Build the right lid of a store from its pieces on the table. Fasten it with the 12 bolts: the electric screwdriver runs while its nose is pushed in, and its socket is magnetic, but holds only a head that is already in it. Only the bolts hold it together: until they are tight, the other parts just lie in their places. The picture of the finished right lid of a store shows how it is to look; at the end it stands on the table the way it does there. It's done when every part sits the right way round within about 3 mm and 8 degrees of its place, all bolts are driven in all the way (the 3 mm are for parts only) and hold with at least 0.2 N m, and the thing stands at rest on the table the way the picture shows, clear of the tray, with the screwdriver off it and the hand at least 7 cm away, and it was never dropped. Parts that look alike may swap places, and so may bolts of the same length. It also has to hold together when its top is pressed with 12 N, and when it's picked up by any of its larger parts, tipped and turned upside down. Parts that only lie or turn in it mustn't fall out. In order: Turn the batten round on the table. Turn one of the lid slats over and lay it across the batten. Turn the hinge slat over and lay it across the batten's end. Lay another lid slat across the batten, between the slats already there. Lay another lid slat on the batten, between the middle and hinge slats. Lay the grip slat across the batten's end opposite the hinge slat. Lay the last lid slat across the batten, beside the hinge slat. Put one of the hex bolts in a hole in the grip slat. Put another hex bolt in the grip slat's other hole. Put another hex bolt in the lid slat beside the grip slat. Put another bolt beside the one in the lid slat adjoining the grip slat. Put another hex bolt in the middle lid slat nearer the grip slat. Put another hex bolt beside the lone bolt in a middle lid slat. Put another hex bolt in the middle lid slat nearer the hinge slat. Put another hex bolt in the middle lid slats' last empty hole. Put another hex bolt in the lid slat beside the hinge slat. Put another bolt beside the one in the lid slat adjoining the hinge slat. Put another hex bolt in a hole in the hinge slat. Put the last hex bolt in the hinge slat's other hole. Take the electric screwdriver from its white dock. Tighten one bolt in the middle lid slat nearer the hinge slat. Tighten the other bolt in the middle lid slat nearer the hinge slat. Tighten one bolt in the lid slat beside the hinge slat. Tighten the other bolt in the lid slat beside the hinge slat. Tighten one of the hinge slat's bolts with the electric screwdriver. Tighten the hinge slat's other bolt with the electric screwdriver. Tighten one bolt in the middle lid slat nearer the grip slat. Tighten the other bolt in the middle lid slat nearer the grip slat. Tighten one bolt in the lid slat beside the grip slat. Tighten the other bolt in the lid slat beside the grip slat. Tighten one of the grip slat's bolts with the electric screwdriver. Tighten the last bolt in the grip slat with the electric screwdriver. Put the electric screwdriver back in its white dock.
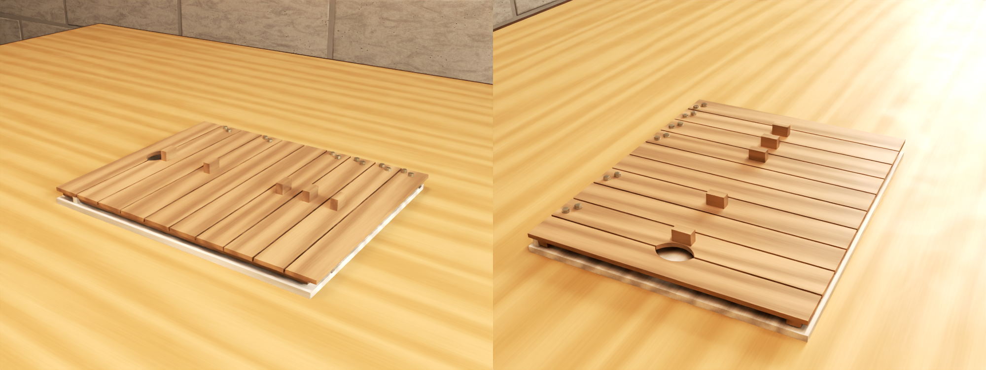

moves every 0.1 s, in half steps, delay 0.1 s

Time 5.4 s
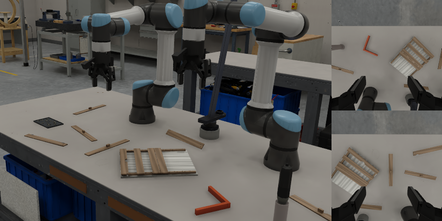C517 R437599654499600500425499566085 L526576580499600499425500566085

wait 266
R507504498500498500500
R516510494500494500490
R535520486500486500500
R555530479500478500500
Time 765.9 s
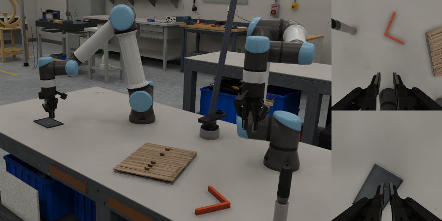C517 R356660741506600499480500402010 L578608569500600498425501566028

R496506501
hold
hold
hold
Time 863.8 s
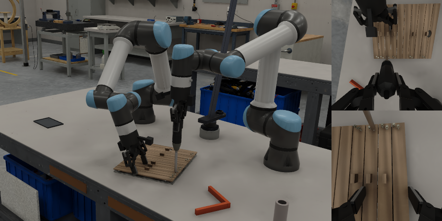C517 R482668605534594493462506408085 L518621599498600499538501592035

L502508501
hold
hold
hold
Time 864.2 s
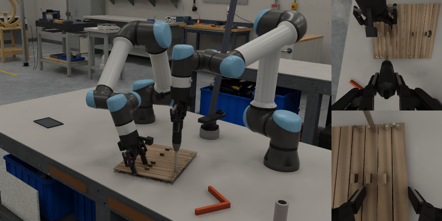C517 R482668605534594493462506408085 L518621599498600499538501592035

L500508500
hold
hold
L502508501
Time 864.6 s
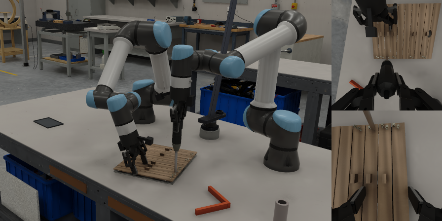C517 R482668605534594493462506408085 L518621599498600499538501592035

hold
hold
L500508500
hold
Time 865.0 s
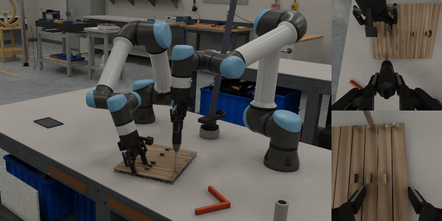C517 R482668605534594493462506408085 L518621599498600499538501592035

L502508501
L502510501
hold
hold
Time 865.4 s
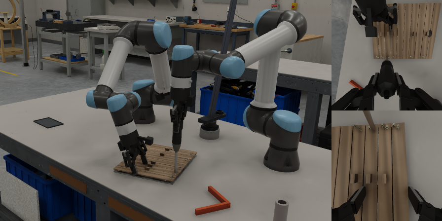C517 R482668605534594493462506408085 L518621599498600499538501592035

hold
L500510500
hold
L502512501
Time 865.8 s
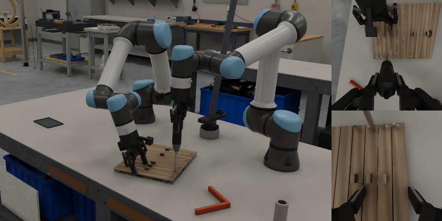C517 R482668605534594493462506408085 L518622599498600499538501592035

hold
hold
hold
hold
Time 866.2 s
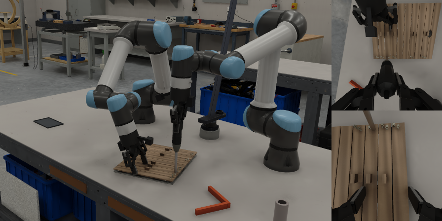C517 R482668605534594493462506408085 L518622599498600499538501592035

hold
hold
hold
hold
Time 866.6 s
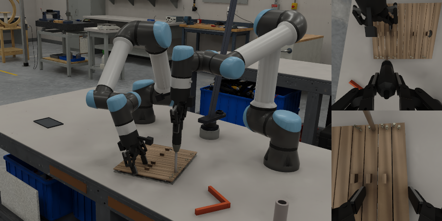C517 R482668605534594493462506408085 L518622599498600499538501592035

hold
L502512501
hold
hold
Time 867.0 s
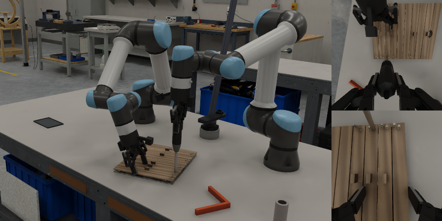C517 R482668605534594493462506408085 L518622599498600499538501592035

hold
hold
hold
hold
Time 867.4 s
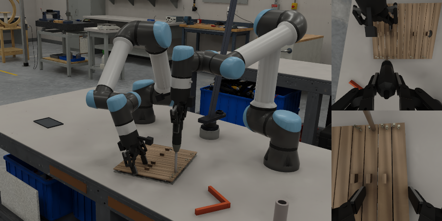C517 R482668605534594493462506408085 L518622599498600499538501592035

hold
hold
hold
L500510500
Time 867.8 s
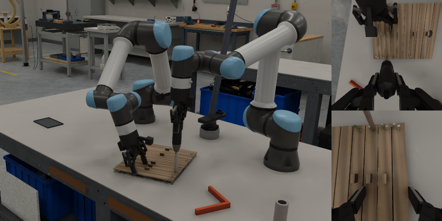C517 R482668605534594493462506408085 L518622599498600499538501592035

L500502500
L502494501
L502484501
L501478498
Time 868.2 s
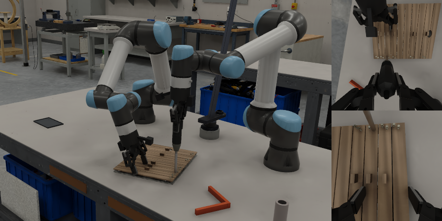C517 R482668605534594493462506408085 L518621599498600499538501592035

L499472487
L498480477
L499492473
L499500479
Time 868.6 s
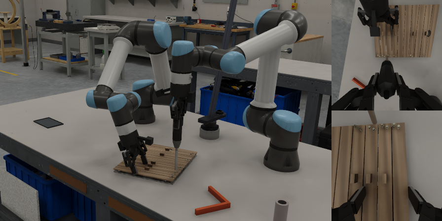C517 R482668605534594493462506408085 L518617597499600499538501592035

L499504489
L499502496
hold
L500498500
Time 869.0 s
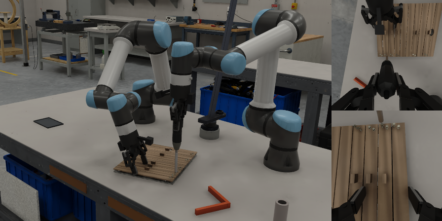C517 R482668605534594493462506408085 L517618594499600499538501592035

hold
hold
hold
hold
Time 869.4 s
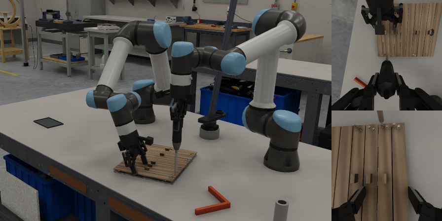C517 R482668605534594493462506408085 L517618594499600499538501592035

hold
hold
hold
hold
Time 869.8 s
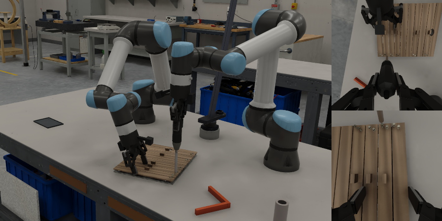C517 R482668605534594493462506408085 L517618594499600499538501592035

hold
hold
hold
hold
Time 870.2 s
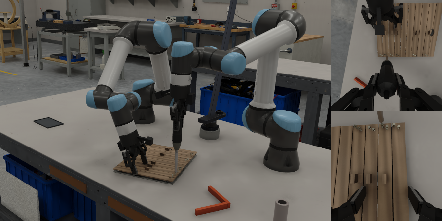C517 R482668605534594493462506408085 L517618594499600499538501592035

hold
hold
hold
hold
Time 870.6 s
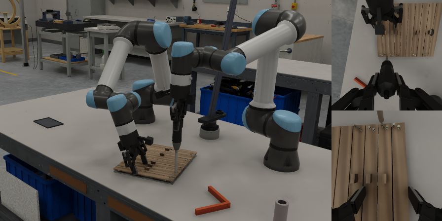C517 R482668605534594493462506408085 L517618594499600499538501592035

hold
hold
hold
hold
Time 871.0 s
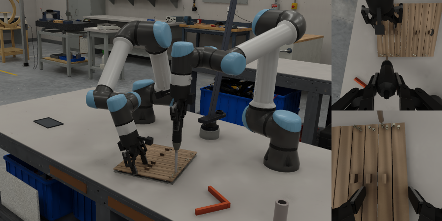C517 R482668605534594493462506408085 L517618594499600499538501592035

hold
L498500499
L498502499
L498504501
